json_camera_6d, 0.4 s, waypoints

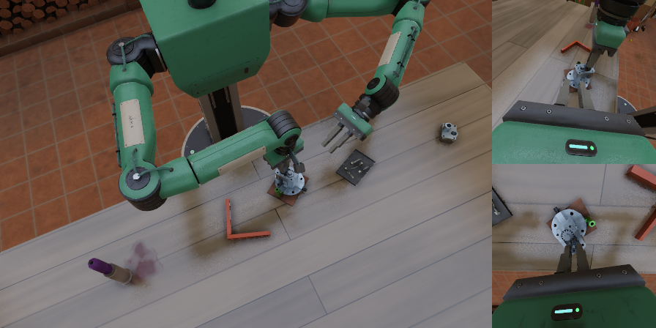R 115 6 1062, 10 47 88, -82 54 -20, 11. L 246 -53 1026, -65 71 26, -59 -69 41, 18. Camera 1062, -9 -46 -88
{"right": {"position": [0.115, 0.006, 1.062], "rotation": [0.563, 0.704, -0.433, -0.821, 0.537, -0.195], "gripper": 0.011}, "left": {"position": [0.246, -0.053, 1.026], "rotation": [-0.474, -0.116, -0.873, -0.591, -0.693, 0.413], "gripper": 0.018}}

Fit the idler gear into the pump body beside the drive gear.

{"right": {"position": [0.116, 0.007, 1.063], "rotation": [0.609, 0.668, -0.427, -0.786, 0.579, -0.217], "gripper": 0.000}, "left": {"position": [0.246, -0.053, 1.026], "rotation": [-0.474, -0.116, -0.873, -0.590, -0.694, 0.413], "gripper": 0.018}}
